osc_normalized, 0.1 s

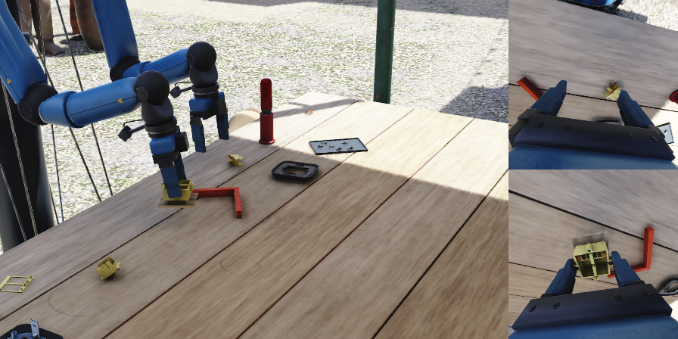R 596 -139 97, 16 8 -98, -49 87 -1, 66. L 483 151 82, 9 0 -100, 0 100 0, 94. Base. Camera 1515 -1248 740, -50 77 -39, 84 54 -2

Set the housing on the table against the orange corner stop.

[0.014, 0.065, 0.000, -0.005, 0.000, -0.182, -0.19, 0.000, 0.000, 0.000, 0.000, 0.000, 0.000, -1.00, 0.000, 0.000, 0.000]
